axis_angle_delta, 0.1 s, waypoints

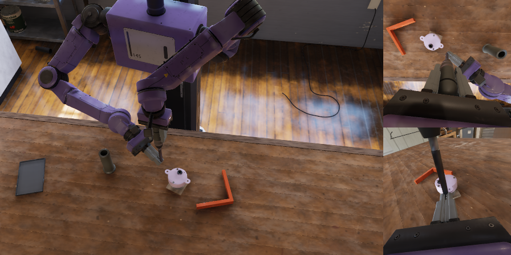R 440 143 833, 35 87 -36, 93 -37 0, 2. L 449 155 1001, -1 0 -100, 3 -100 0, 31. Base. Camera 1067 488 1923, -58 -20 -79, -33 95 0

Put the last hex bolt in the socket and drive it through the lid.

right position: 0.0 -0.1 0.0; rotation: 0.44 0.86 -0.24 0.8; gripper: 0.0
left position: -0.2 -0.1 0.0; rotation: 0.01 -0.04 -1.00 12.5; gripper: 0.0
base: 0.0 0.0 0.0
